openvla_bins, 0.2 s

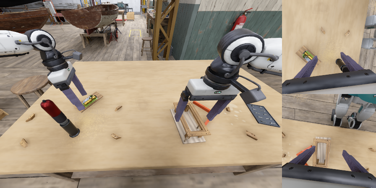R 205 89 390, 0 73 68, -100 2 -2, 118. L -281 27 483, 14 76 64, 32 57 -75, 100. Base. Camera 1255, 0 -73 -68

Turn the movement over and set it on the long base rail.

128 128 128 128 128 128 235 120 121 153 130 101 115 199 128 128 128
